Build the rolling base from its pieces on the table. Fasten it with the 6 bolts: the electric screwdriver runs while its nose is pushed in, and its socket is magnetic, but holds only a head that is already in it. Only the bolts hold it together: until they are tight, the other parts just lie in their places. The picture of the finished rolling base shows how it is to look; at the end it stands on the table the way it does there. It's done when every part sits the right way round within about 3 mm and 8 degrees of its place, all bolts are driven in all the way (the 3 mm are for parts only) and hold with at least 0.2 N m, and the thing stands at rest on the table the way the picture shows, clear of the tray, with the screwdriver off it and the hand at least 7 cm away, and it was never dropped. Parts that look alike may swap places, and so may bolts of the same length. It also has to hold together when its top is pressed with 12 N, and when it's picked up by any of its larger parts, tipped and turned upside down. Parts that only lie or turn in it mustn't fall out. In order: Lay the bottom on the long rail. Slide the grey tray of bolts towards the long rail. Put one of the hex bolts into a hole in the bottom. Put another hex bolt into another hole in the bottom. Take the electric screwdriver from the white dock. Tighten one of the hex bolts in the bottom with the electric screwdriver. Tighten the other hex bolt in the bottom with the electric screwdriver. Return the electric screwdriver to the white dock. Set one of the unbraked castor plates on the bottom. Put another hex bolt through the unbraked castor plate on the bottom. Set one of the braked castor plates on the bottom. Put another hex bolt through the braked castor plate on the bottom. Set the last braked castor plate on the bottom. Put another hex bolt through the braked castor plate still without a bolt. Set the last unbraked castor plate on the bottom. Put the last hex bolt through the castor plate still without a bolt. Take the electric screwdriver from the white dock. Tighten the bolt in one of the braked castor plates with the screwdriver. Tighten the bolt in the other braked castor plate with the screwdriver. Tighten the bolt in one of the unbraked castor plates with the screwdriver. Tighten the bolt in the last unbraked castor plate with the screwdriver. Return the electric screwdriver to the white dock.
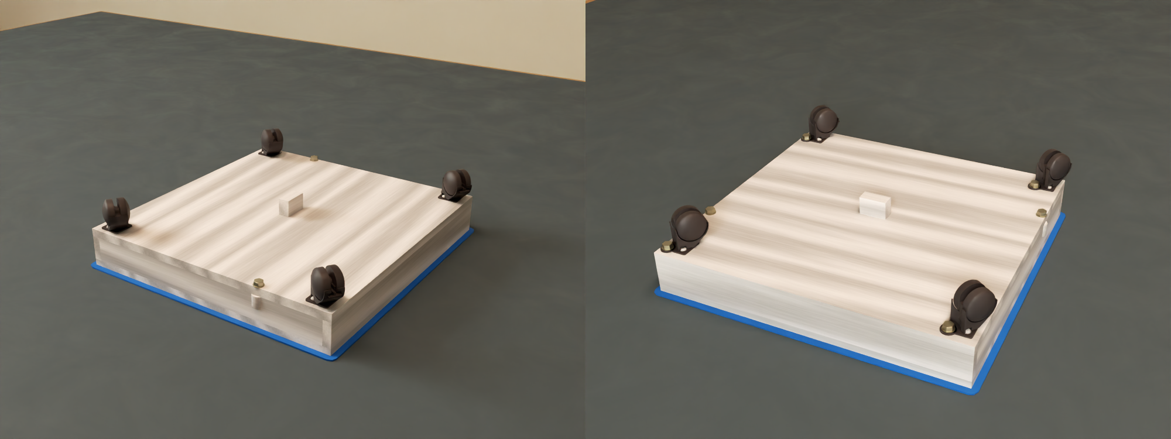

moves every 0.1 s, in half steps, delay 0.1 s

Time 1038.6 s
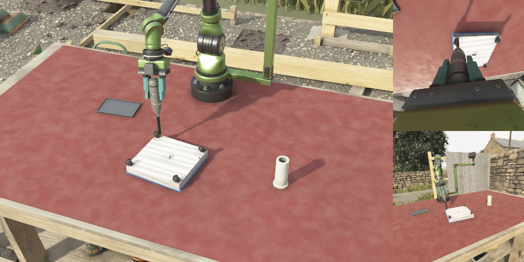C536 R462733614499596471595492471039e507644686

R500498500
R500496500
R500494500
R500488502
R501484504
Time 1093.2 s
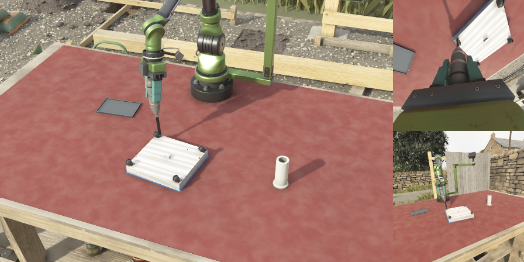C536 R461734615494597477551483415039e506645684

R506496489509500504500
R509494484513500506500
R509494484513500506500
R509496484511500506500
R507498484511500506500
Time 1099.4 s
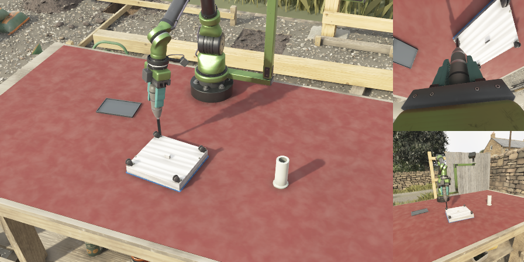C536 R463734610488599492551499414039e504646676

R500514500
hold
hold
hold
hold
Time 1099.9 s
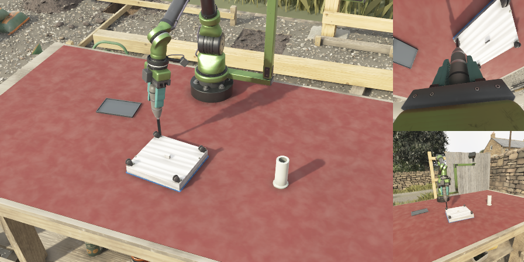C536 R463734610489599492551499414039e504646676

hold
hold
hold
hold
hold
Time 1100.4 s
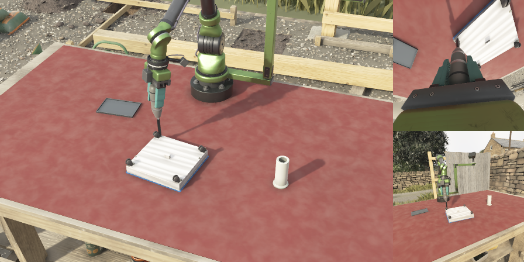C536 R463734610489599492551499414039e504646676

hold
hold
hold
hold
hold
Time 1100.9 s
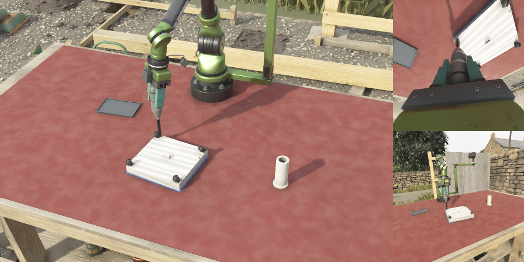C536 R463734610489599492551499414039e504646676

R500512500
hold
R500514502
hold
R500512500
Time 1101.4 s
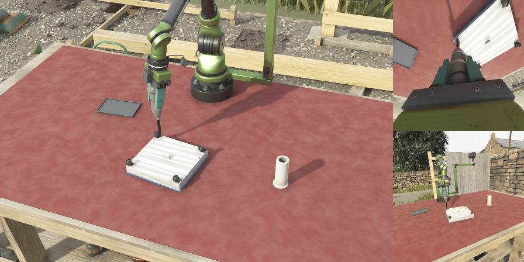C536 R463735610488599492551499414039e504646676

hold
hold
R500512502
hold
hold
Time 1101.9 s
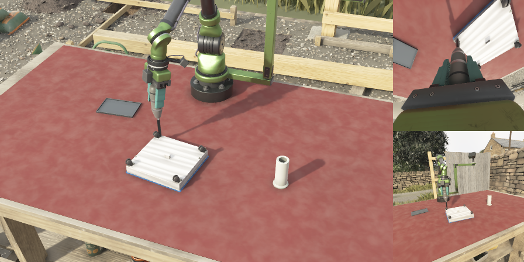C536 R463735610488599492551499414039e504646676

R500514500
hold
hold
hold
R500512502
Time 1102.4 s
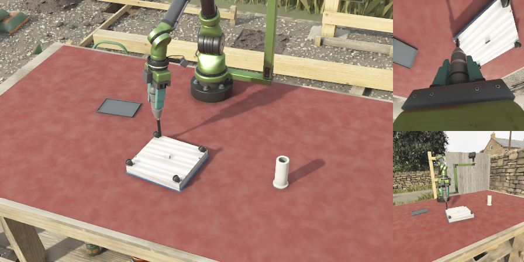C536 R463735610489599492551499414039e504646675

hold
hold
hold
R500512500
R500514500
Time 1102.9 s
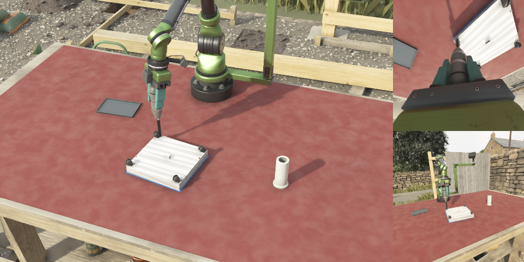C536 R463735610488599492551499414039e504646676

hold
hold
R500512502
hold
hold
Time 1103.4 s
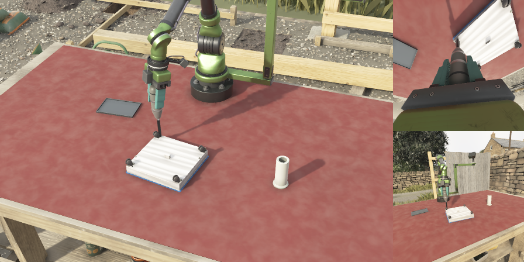C536 R463735610488599492551499414039e504646675

hold
R500512500
hold
hold
hold
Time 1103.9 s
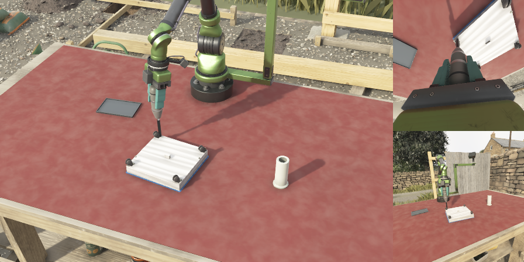C536 R463735610488599492552499415039e504646675

R500514502
hold
hold
R500512502
hold
hold
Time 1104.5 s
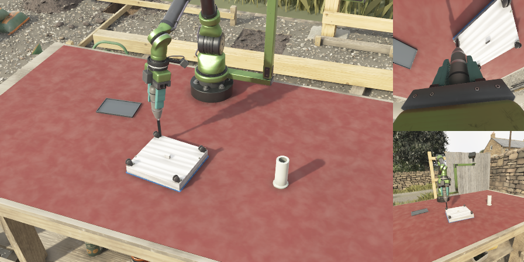C536 R463735610488599492551499414039e504646676

hold
hold
hold
hold
hold
hold
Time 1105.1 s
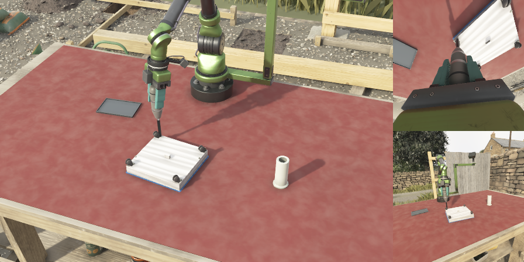C536 R463735610488599492551499414039e504646676

hold
hold
hold
hold
hold
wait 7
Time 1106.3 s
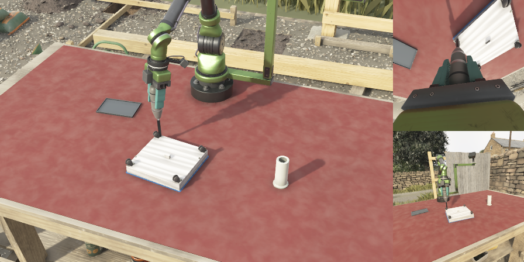C536 R463735610488599492551499414039e504646676

hold
hold
hold
hold
hold
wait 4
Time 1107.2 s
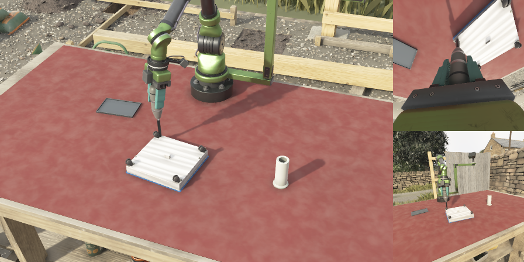C536 R463735610488599492551499414039e504646676

hold
hold
hold
hold
hold
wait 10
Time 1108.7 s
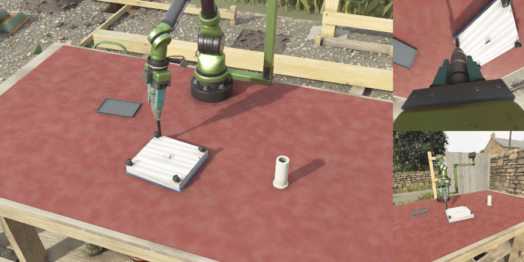C536 R463735610488599492551499414039e504646676

hold
hold
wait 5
R500508500
R500500500
R500484502
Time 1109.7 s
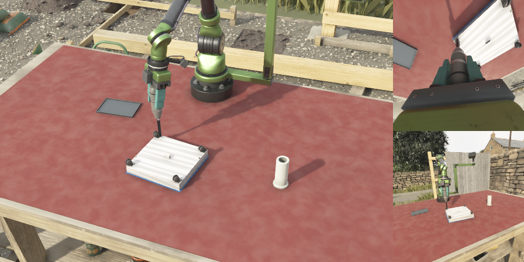C536 R463735610488599492551499414039e504646676

R500468502
R511452494
R533442480
R559452468
R582470458
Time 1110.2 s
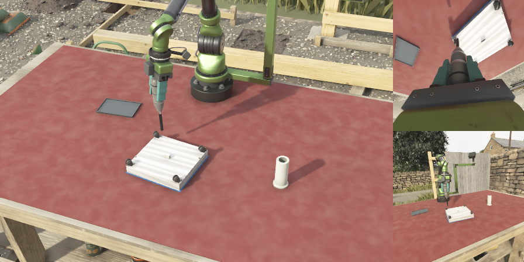C536 R466726608488599492551499414039e506645678

R592484450498500502500
R596490447
R594494449
R588498451
R570508460
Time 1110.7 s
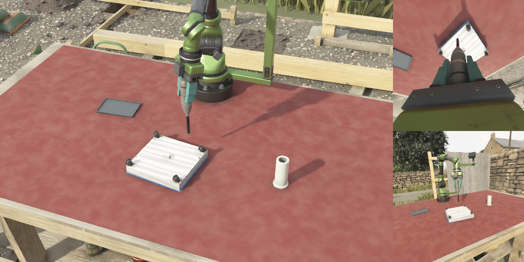C536 R491721595487599492551500414039e509646674

R541520478498500500500
R517520491
R506508497
hold
hold
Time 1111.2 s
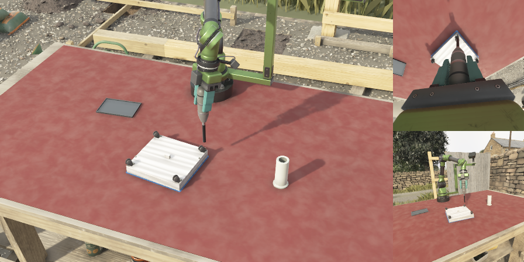C536 R501725588487599491551499414039e510648668

hold
hold
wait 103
R502502510498494500500
R508506531492484501500
R509510539484476503500
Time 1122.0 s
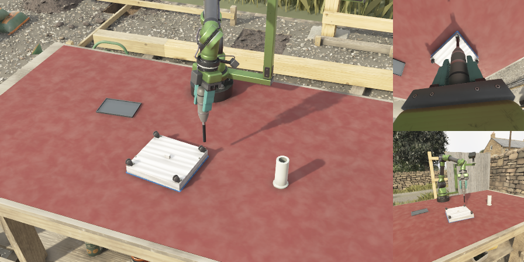C536 R501725590487599489554498416039e510647669

R506514531480470504500
R502516522480466504500
R502516520481466506500
R502516520481466508500
R502514520481466508500
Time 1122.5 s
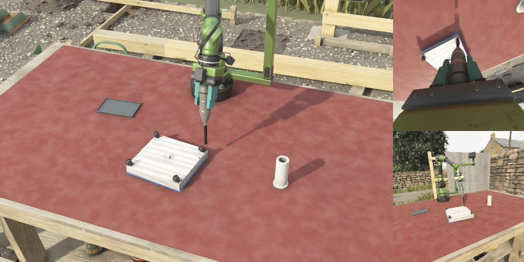C536 R503730598489594467577487438039e511644686

R501512514485474507500
R499508506
R498504500
R497502496500500500500
hold
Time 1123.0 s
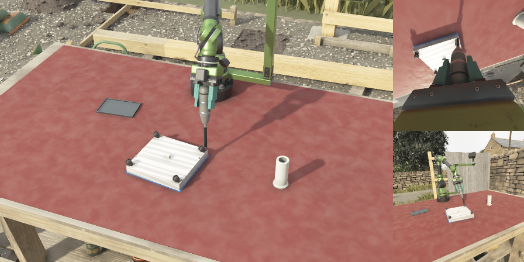C536 R503733600491590458586486451039e511644692

hold
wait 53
R500500500
R500502498
R500504498
hold
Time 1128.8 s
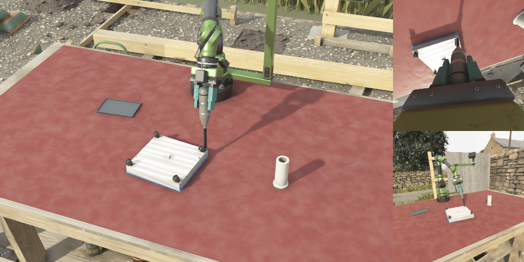C536 R503734599491590458586486451039e511644691

R500502500
hold
hold
hold
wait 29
R500498498502500500500
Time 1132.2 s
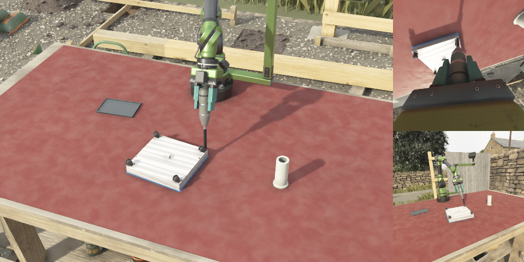C536 R503734599491590458586486451039e511644691

R500494490508500500500
R499492484512500500500
R499494482514500499500
R499494482514500499500
R501494482514500499500
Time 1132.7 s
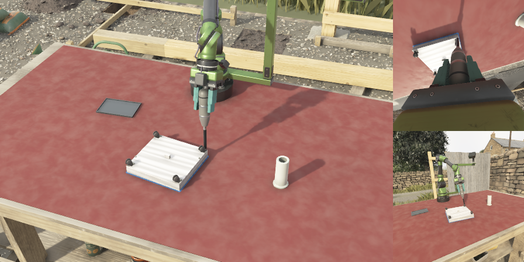C536 R502733596491594467586490450039e511644685

R500496480514500499500
R500496480514500499500
R498496480514500499500
R498496480514500499500
R499498484512500500500
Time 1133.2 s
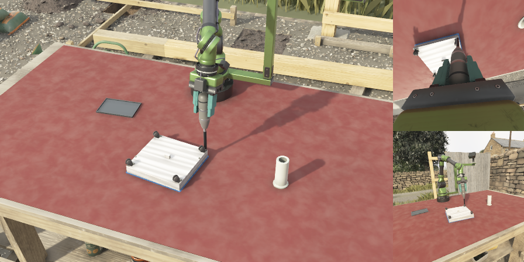C536 R502733590492598482586497449039e510646674

R500500490
R499500496502500500500
R500500500
hold
hold
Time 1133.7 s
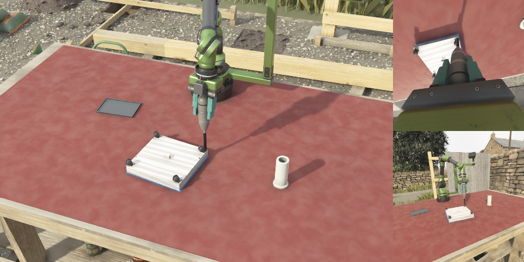C536 R502733589492599486586499449039e510648669

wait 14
R500500500
R500506500
R500512500
R500514500
R500512502
R500512502
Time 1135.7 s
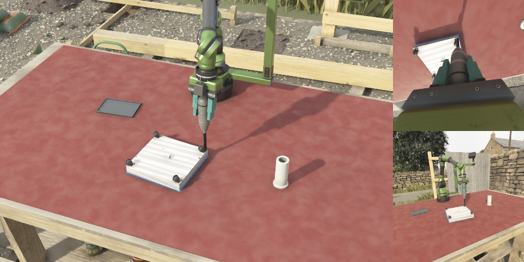C536 R502734588492599486586499449039e510648668

hold
R500512500
R500514500
hold
R500514502
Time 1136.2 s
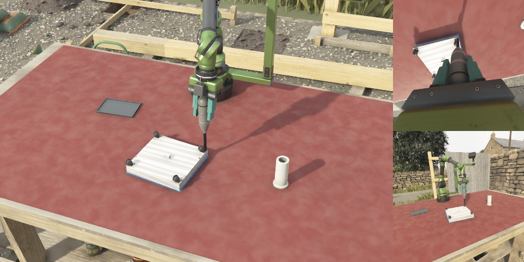C536 R502734588492599486586500449039e510648668

hold
hold
hold
R500514502
hold
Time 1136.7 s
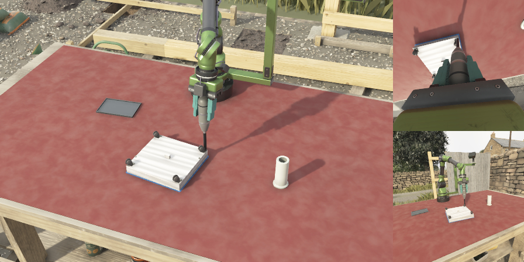C536 R502734588492599486586500449039e510648668

hold
hold
hold
hold
hold
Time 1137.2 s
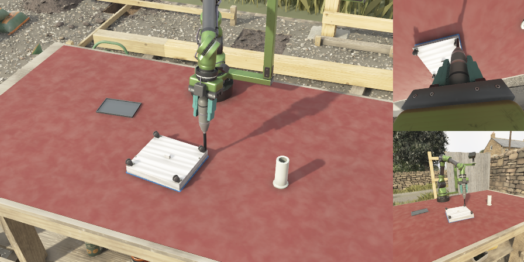C536 R502734589492599486586499449039e510648668

hold
R500514500
hold
hold
hold
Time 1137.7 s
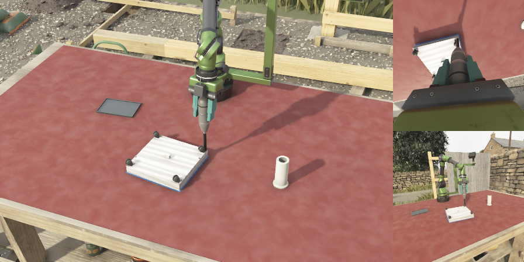C536 R502735588492599486586500449039e510648668

hold
hold
hold
hold
hold
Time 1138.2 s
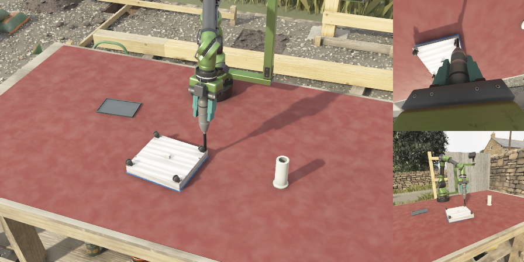C536 R502735588492599486586500449039e510648668

hold
R500514502
hold
R500512502
hold
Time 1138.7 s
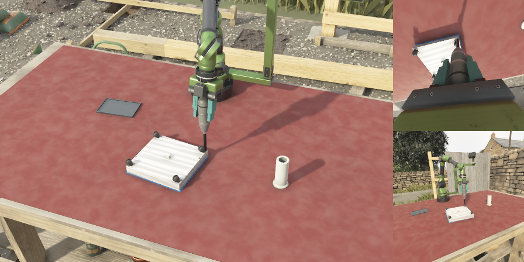C536 R502735588492599486586500449039e510648668

hold
hold
R500512500
hold
hold
